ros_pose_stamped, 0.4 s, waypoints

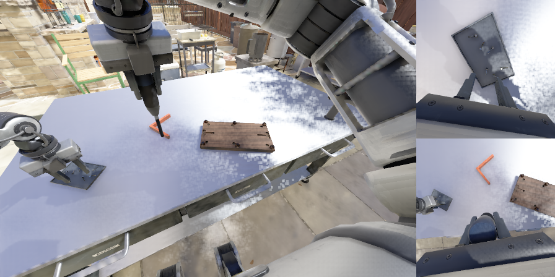R 444 15 314, 33 7 -94, 20 -98 0, 34. L 484 324 46, 0 0 -100, 40 -92 0, 44. Base. Head -18 45. Camera 118 -24 460, 67 -21 -71, -30 -95 0
right_pose: {position: {x: 0.4436, y: 0.0155, z: 0.3143}, orientation: {x: -0.981, y: -0.097, z: -0.170, w: 0.018}}
right_gripper: {position: 0.0342}
left_pose: {position: {x: 0.4839, y: 0.3236, z: 0.0460}, orientation: {x: -0.979, y: -0.204, z: -0.001, w: 0.002}}
left_gripper: {position: 0.0439}
base: {forward: 0.0000, left: 0.0000, turn_left: 0.000}
head: {pan: -0.306, tilt: 0.784}

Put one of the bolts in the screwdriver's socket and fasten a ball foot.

right_pose: {position: {x: 0.4433, y: 0.0154, z: 0.3153}, orientation: {x: -0.980, y: -0.097, z: -0.170, w: 0.018}}
right_gripper: {position: 0.0242}
left_pose: {position: {x: 0.4840, y: 0.3235, z: 0.0464}, orientation: {x: -0.979, y: -0.204, z: -0.001, w: 0.002}}
left_gripper: {position: 0.0359}
